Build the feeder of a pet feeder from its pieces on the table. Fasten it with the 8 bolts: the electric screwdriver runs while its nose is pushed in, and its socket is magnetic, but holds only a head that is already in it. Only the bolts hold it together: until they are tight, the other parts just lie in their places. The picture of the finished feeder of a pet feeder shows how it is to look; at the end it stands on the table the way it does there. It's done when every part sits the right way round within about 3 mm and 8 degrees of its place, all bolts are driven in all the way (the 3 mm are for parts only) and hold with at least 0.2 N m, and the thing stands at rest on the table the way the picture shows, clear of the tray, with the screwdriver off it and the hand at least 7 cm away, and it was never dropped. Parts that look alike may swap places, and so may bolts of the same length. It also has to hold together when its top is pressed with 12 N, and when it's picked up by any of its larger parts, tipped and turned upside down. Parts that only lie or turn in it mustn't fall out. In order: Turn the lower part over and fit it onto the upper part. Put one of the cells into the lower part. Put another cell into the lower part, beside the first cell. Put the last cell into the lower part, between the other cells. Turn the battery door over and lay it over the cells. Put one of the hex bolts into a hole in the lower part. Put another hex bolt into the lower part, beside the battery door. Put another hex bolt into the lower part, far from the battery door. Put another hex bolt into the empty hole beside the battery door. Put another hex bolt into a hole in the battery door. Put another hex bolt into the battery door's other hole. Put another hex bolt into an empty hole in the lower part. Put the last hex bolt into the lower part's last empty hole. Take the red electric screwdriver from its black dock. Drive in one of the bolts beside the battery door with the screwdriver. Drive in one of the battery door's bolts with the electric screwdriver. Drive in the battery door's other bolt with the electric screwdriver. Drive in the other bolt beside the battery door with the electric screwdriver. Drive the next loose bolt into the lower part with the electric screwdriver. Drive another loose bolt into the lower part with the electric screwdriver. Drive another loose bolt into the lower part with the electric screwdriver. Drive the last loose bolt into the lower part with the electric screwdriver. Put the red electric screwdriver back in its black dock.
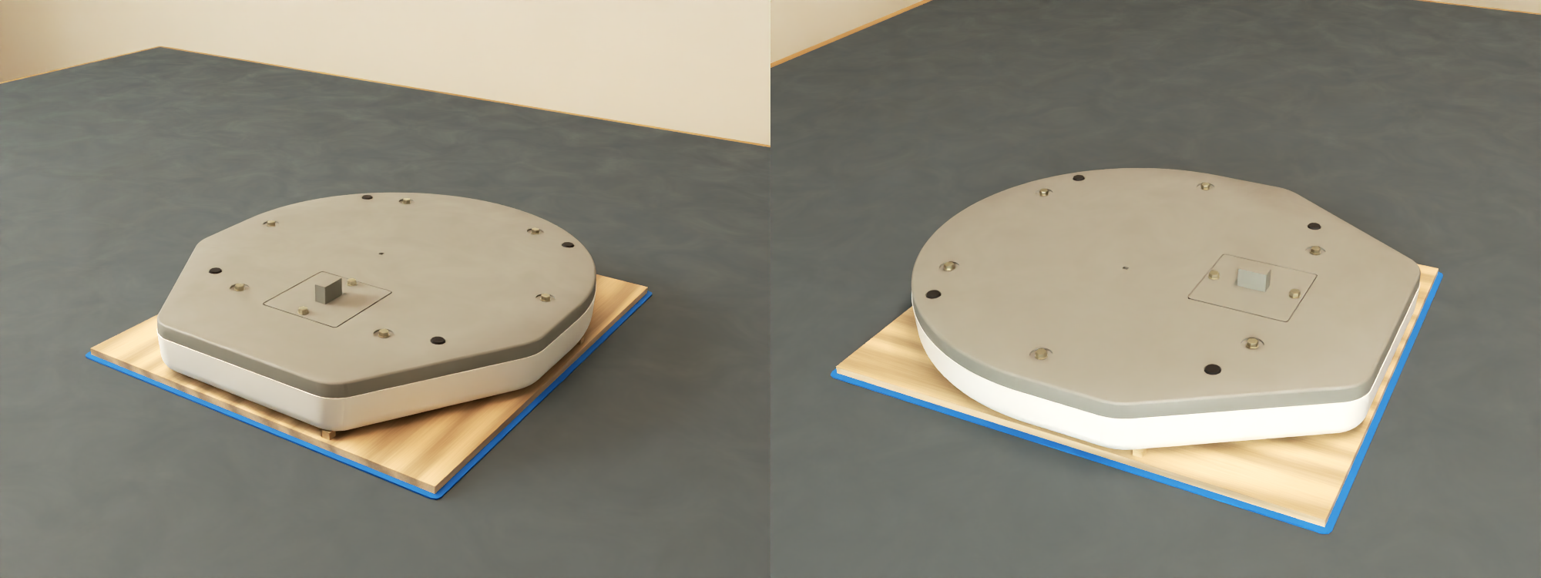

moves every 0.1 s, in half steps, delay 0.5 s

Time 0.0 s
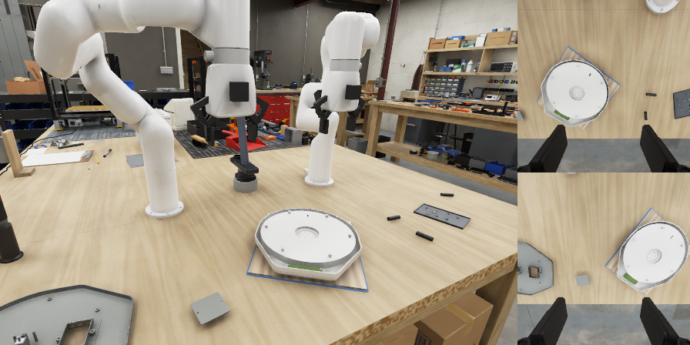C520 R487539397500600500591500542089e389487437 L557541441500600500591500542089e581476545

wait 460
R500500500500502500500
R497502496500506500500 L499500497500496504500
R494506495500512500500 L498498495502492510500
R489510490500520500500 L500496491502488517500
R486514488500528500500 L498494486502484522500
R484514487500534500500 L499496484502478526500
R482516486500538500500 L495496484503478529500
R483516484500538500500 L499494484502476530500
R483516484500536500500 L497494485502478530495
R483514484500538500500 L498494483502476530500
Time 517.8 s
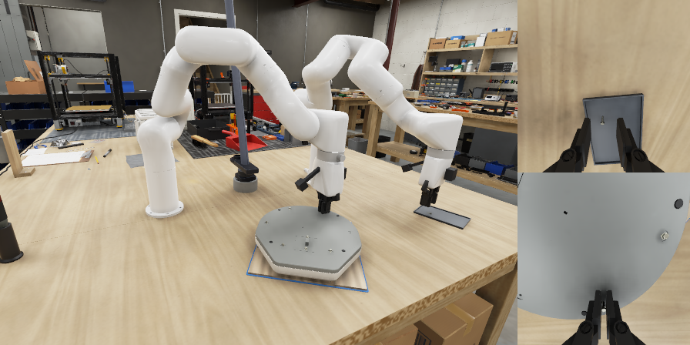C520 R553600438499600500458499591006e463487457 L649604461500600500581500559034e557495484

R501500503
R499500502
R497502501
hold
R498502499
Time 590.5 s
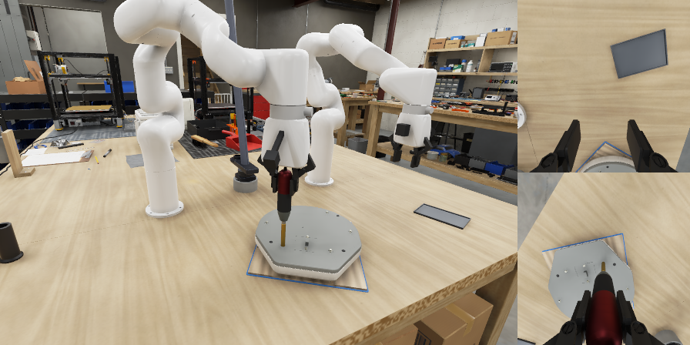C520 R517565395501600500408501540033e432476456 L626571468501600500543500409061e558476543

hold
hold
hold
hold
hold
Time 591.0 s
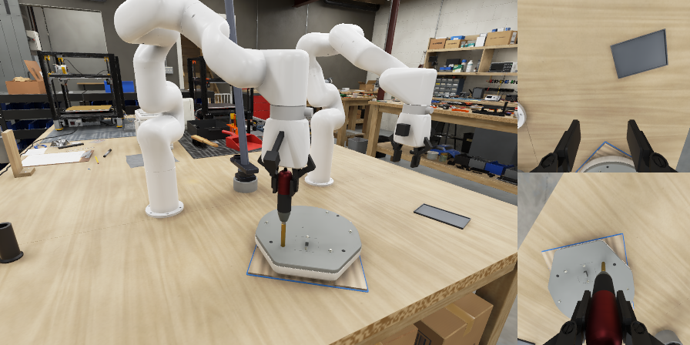C520 R517565395501600500408501540033e433476456 L626571468501600500543500409061e558476543

hold
hold
hold
hold
hold
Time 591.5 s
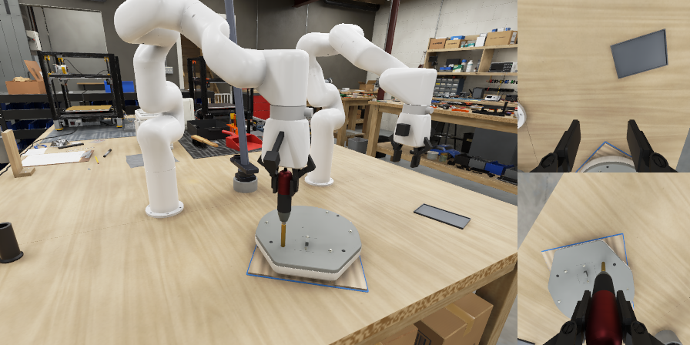C520 R517565395501600500408501539033e433476456 L626571468501600500543500409061e558476543

hold
hold
hold
hold
hold
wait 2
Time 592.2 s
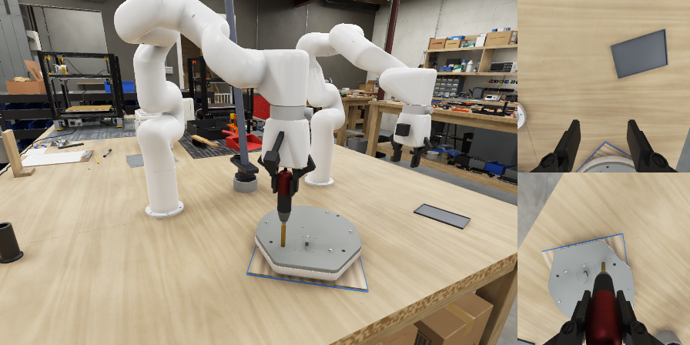C520 R517565395501600500408501540033e433476456 L626571468501600500543500409061e558476543

hold
hold
hold
R496510503
R497506501
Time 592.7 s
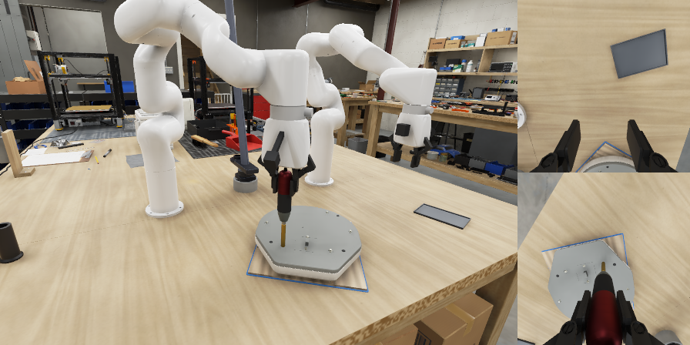C520 R517565395501600500408501540033e433476456 L626571468501600500543500409061e558476543

R499502502
R500496500
R502490501
R505480503
R512466504
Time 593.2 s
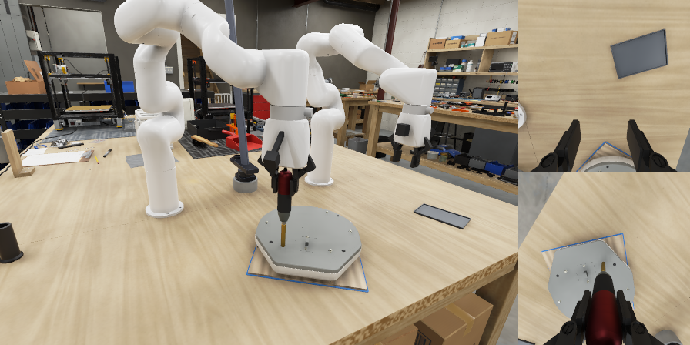C520 R517565395501600500408501540033e433476456 L626571468501600500543500409061e558476543

R527462512
R542472524
R558480535
R567482535
R558488531
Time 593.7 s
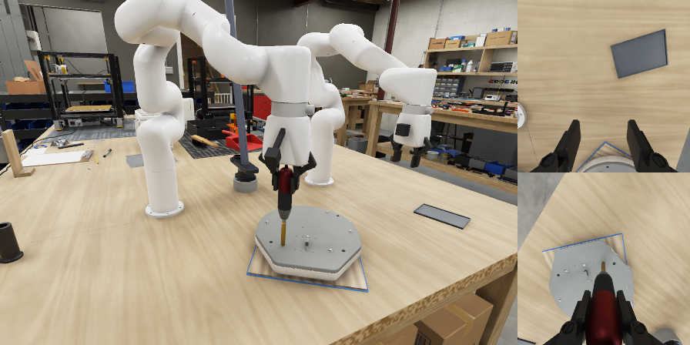C520 R517562395500600500408500540033e433476456 L626571468501600500543500409061e558476543

R539494520
R519494508500502500500
R507496504
hold
R500498500
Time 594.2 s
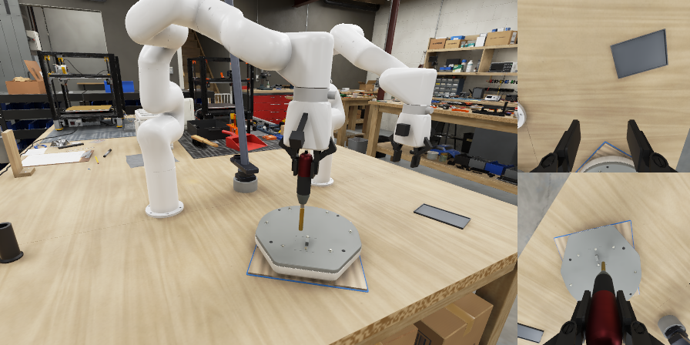C520 R530556402499600500408499540033e439477456 L626571468501600500543500409061e557476543

hold
hold
hold
hold
hold
hold
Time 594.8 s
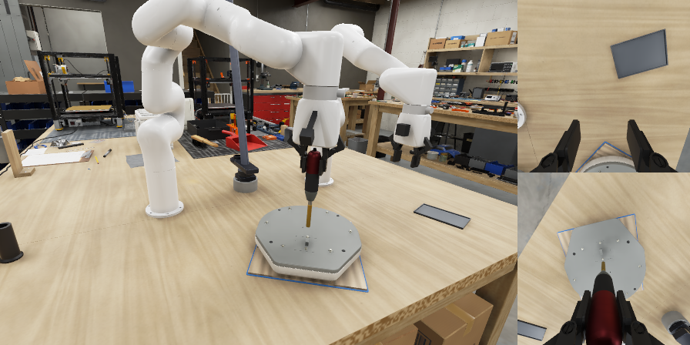C520 R534556404499600500409499541033e442478456 L626571468501600500543500410061e557476543

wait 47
R500502500
R501506498
R502516496
R501524494
R500526496
R499520497
R500510500
R500506500
R500502500
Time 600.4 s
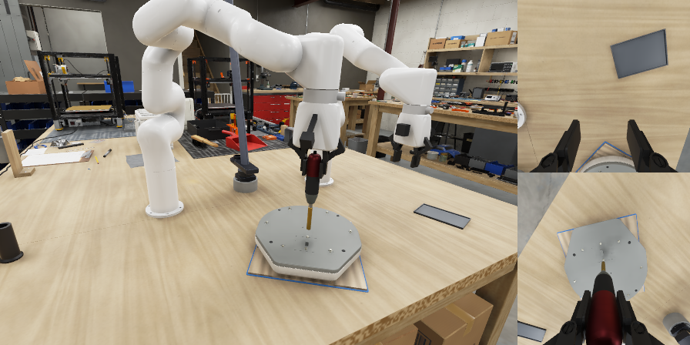C520 R534558404499600500409499541033e443478456 L626571468501600500543500409061e557476543

hold
hold
R498496499
hold
R497498501
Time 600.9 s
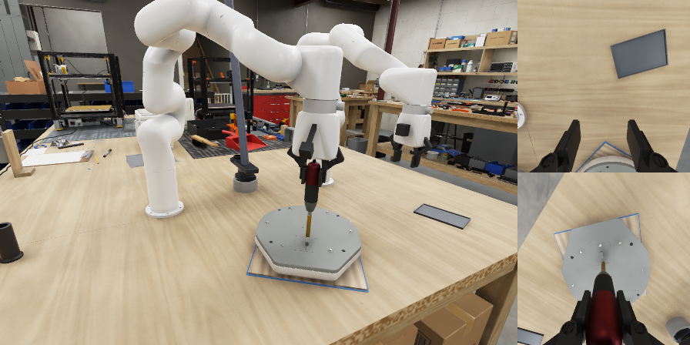C520 R534562403499600500409499541033e444478455 L626571468501600500543500409061e557476543

hold
hold
R500500500
R500502500
R497504501
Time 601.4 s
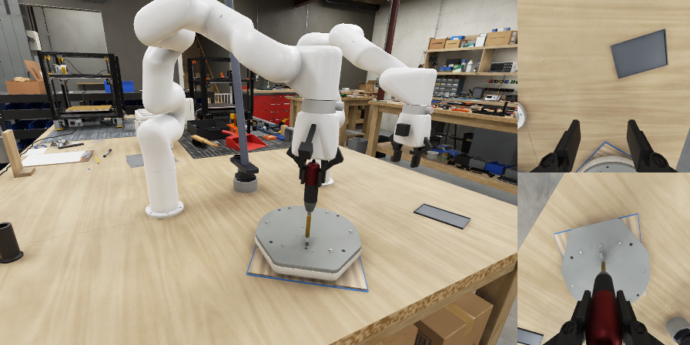C520 R534563403499600500409499541033e444478455 L626571468501600500543500409061e557476543

R496506503
R495510502
R495512502
R496512500
R496512500
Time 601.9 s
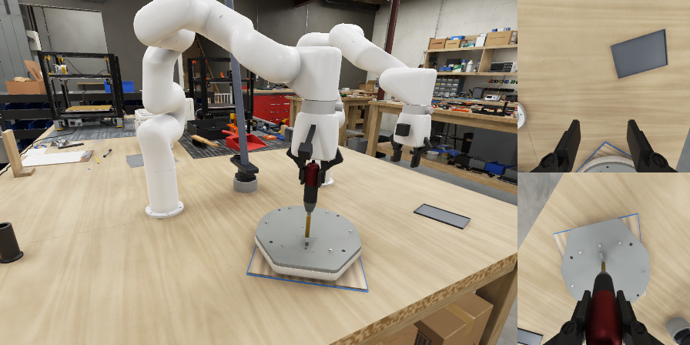C520 R534563403499600500409499541033e444478455 L626571468501600500543500409061e557476543

hold
R495512502
hold
R496512503
hold
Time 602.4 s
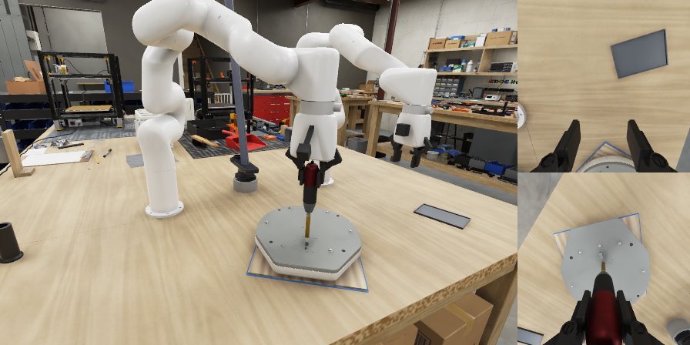C520 R533563403500600500409500541033e443478455 L626571468501600500543500409061e557476543

hold
hold
R497514501
hold
hold
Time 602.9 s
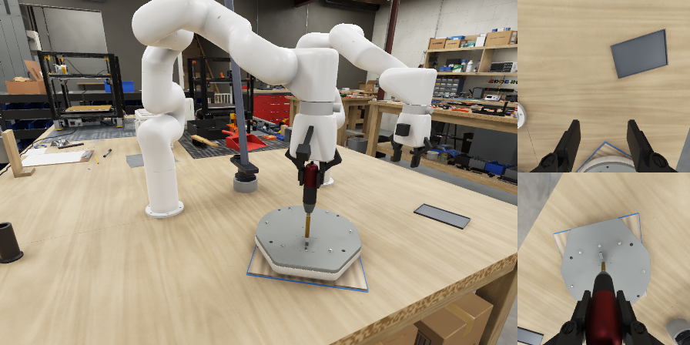C520 R533564404501600500409501541033e443478455 L626571468501600500543500409061e557476543

hold
hold
hold
R495512502
R495514502
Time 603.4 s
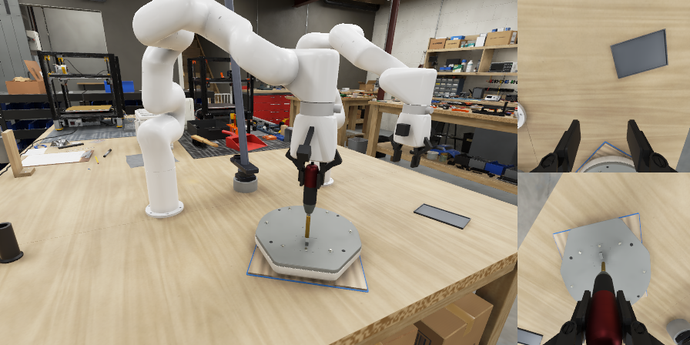C520 R533564403500600500409500541033e443478455 L626571468501600500543500409061e557476543

hold
hold
hold
hold
hold
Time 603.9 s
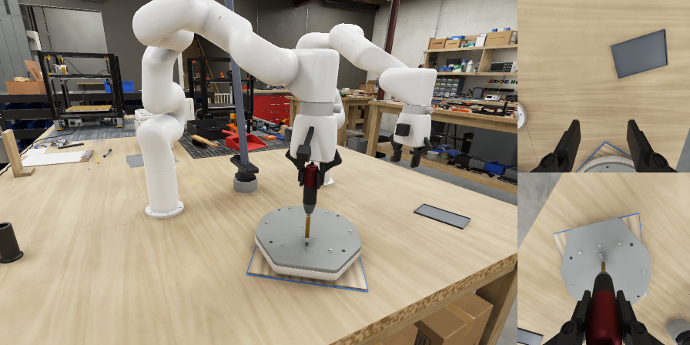C520 R533564404500600500409501541033e443478455 L626571468501600500543500409061e557476543

R495514502
hold
hold
hold
hold
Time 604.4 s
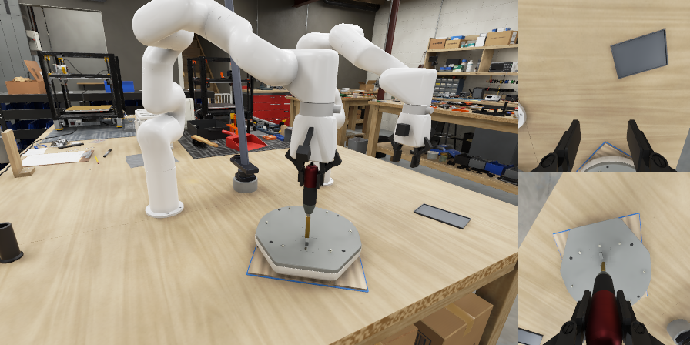C520 R533564403500600500409501541033e443478455 L626571468501600500543500409061e557476543

R496514503
hold
hold
hold
hold
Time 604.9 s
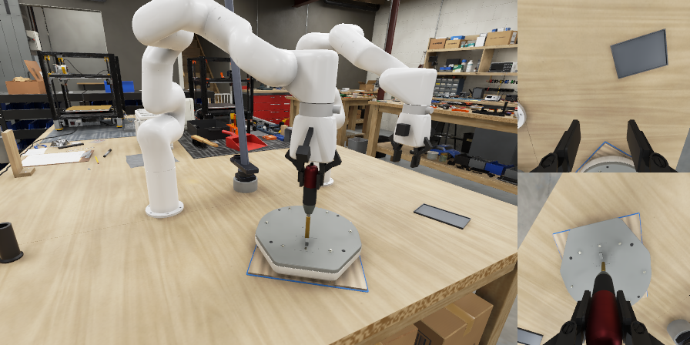C520 R533564404501600500409501541033e443478455 L626571468501600500543500409061e557476543

hold
hold
hold
hold
hold
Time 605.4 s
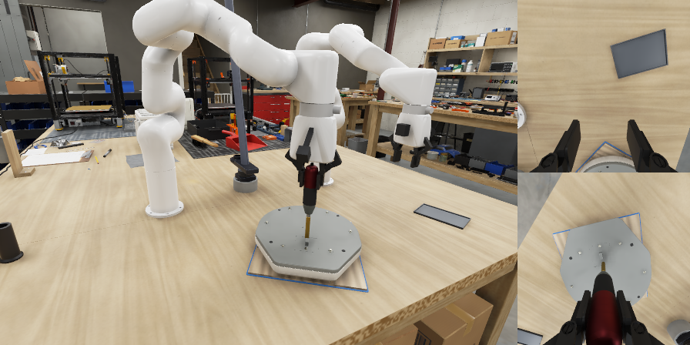C520 R533565404500600500409501541033e443478455 L626571468501600500543500409061e557476543

R495512502
hold
hold
hold
hold
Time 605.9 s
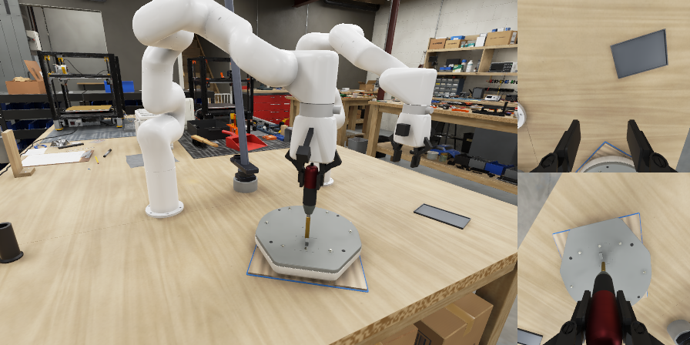C520 R533565404500600500409501541033e443478455 L626571468501600500543500409061e557476543

hold
hold
hold
hold
hold
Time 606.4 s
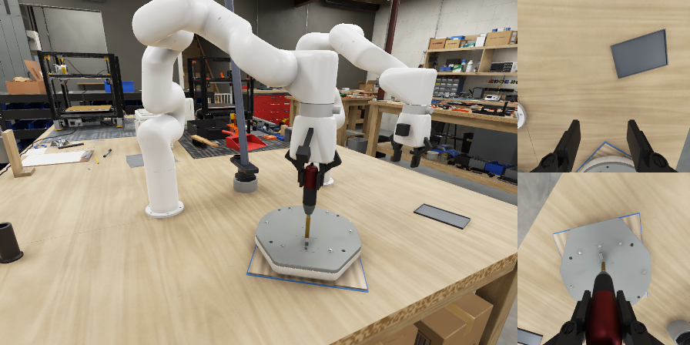C520 R533565404501600500409501541033e443478455 L626571468501600500543500409061e557476543

hold
hold
R497512501
R497510501
R497506501
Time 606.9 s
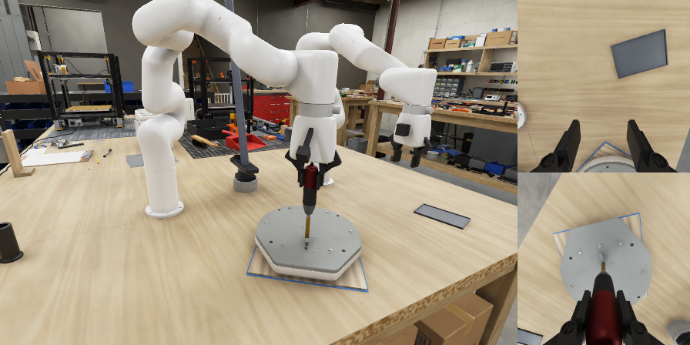C520 R533565404501600500409501541033e443478455 L626571468501600500543500409061e557476543

R500504500
R500500500
R502494501
R500486500
R502474496
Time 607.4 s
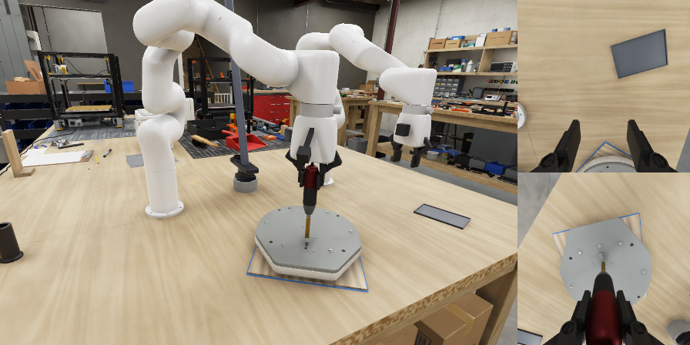C520 R533565403500600500409500541033e443478455 L626571468501600500543500409061e557476543

R498462486
R494464472
R490472459500500500500
R491478452e513504498
R492484460498500499500
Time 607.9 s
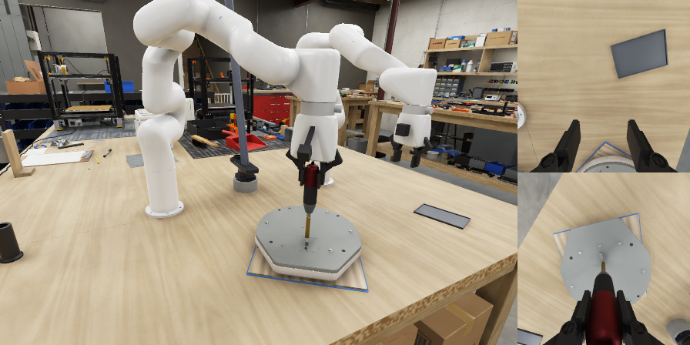C520 R534563404500600500409500541033e443478455 L626571468501600500543500409061e557476543

R494490472
R497494485
hold
hold
hold
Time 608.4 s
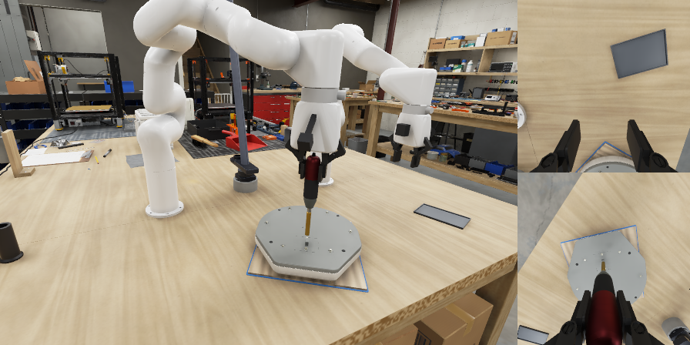C520 R532556394499600500409499541033e444479454 L626571468501600500543500409061e557476543

hold
hold
hold
hold
hold
hold
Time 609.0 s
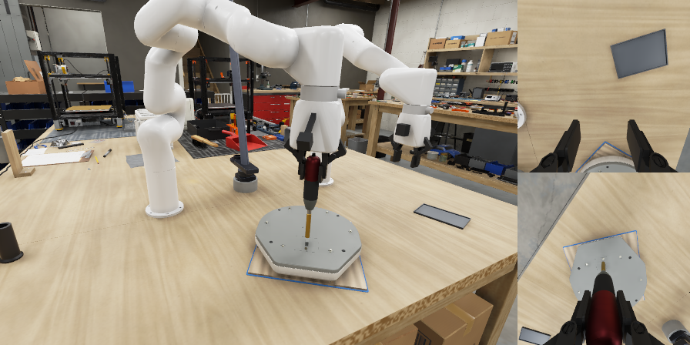C520 R531555392500600499409500541033e445479454 L626571468501600500543500409061e557476543

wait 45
R500500500
R501506498
R499512497
R497522496
R497526494
R496524495
R497516496
R501510498
hold
hold
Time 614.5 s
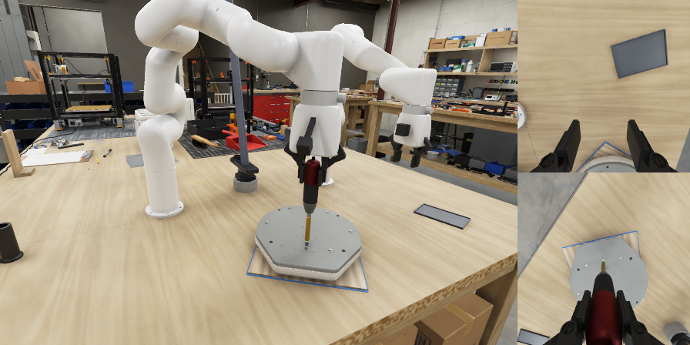C520 R531558391500600499409500541033e446479454 L626571468501600500543500409061e557476543

R502500501
hold
hold
R502498501
hold
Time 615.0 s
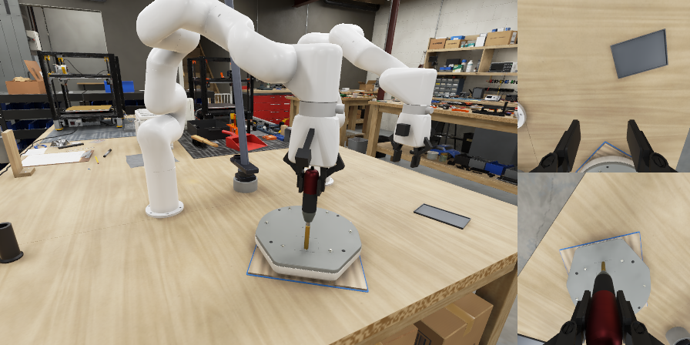C520 R531563391500600499409500540033e447480453 L626571468501600500543500409061e557476543

R502500501
hold
R500500500
R497502501
R497506501
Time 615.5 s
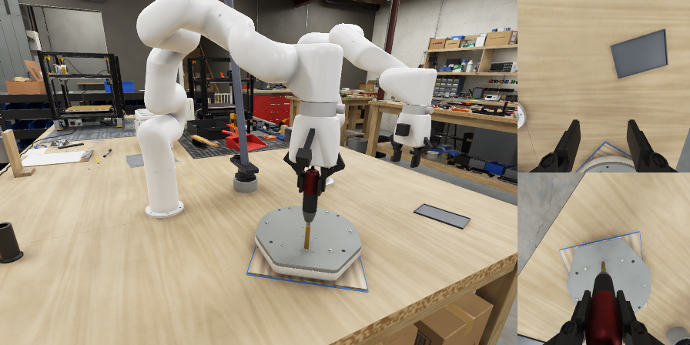C520 R531563391499600499409500541033e447480453 L626571468501600500543500409061e557476543

R496510503
R496514503
R496514503
hold
R496512503
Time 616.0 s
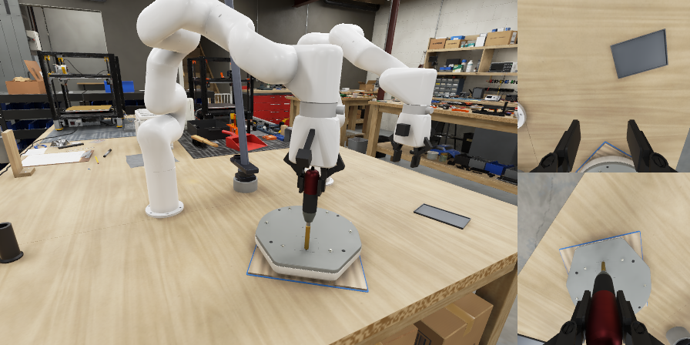C520 R531563391500600499409500541033e447480453 L626571468501600500543500409061e557476543

hold
R496512503
hold
hold
hold
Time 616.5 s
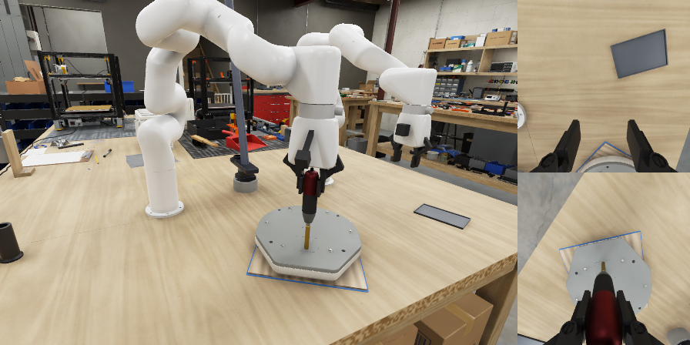C520 R531564391500600499409501541033e446479454 L626571468501600500543500409061e557476543

hold
R496512503
hold
hold
R497512501
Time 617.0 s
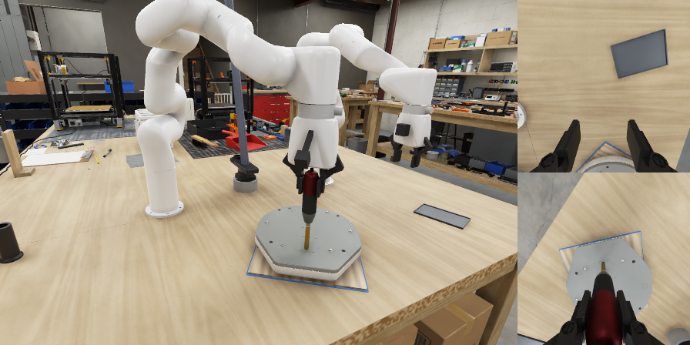C520 R531564391500600499409501541033e446479454 L626571468501600500543500409061e557476543

hold
hold
R496512503
hold
R496512503
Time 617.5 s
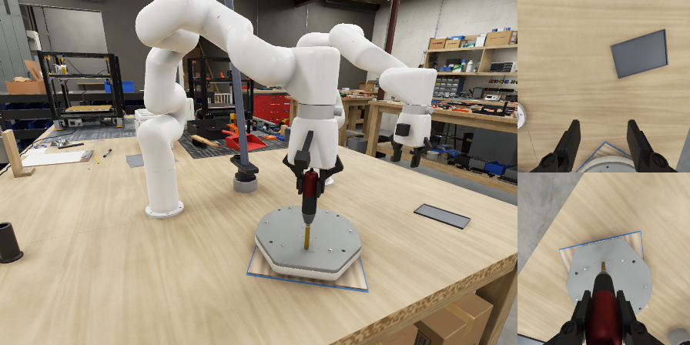C520 R531564391501600499409501541033e446479454 L626571468501600500543500409061e557476543

R496512503
hold
R496514503
hold
hold
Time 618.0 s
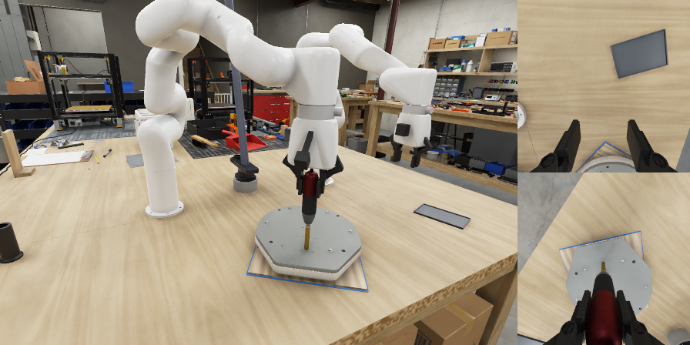C520 R531564391501600499409501541033e446479454 L626571468501600500543500409061e557476543

hold
hold
hold
hold
R496514503
